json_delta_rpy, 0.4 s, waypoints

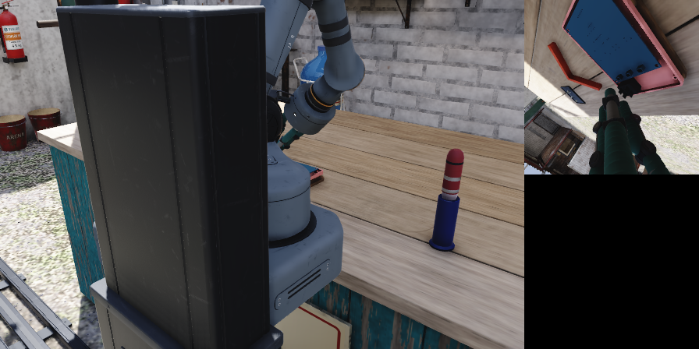R 419 303 875, 4 69 -72, 1 -72 -69, 18. Base. Camera -359 -397 1242, 67 64 -38, 68 -73 -2

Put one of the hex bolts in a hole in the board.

{"arm": {"position": {"x": -0.7, "y": 1.8, "z": 5.4}, "rotation": {"roll": 0.1, "pitch": 0.0, "yaw": 0.0}}}
